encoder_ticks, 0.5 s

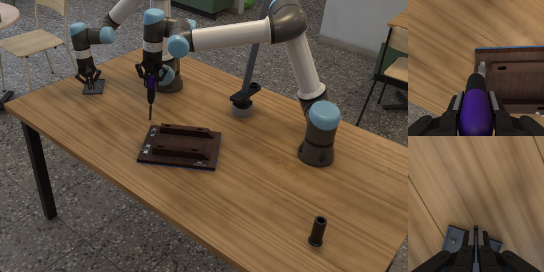R joints -56 1 135 128 85 62, 384 -621 816, 0 15 -99, 89 -45 -8, 2. L joints 50 25 76 105 90 81, 393 -191 1001, 4 -5 -100, -50 86 -6, 32. Camera 1465 943 1866, -63 -50 -59, -64 77 4
1416,2062,3581,3509,3017,2748,2,2621,2336,2907,3240,3071,2965,32

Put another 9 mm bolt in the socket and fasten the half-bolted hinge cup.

1557,2102,3484,3296,2936,2513,0,2649,2319,3064,3681,3041,3004,21
